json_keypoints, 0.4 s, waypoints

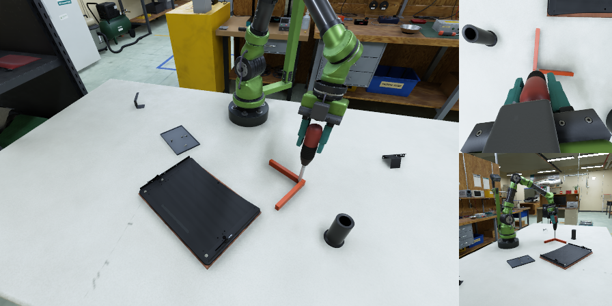R 398 -66 168, 12 -22 -97, -87 -50 0, 41. Camera 678 -441 542, -65 33 -69, 47 88 -2
{"arm": {"points": [382.7, -40.2, 283.8, 423.8, -51.3, 167.6, 371.2, -81.7, 167.7]}}

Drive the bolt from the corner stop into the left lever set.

{"arm": {"points": [382.4, -40.2, 282.8, 419.2, -53.8, 166.6, 375.3, -79.2, 166.7]}}
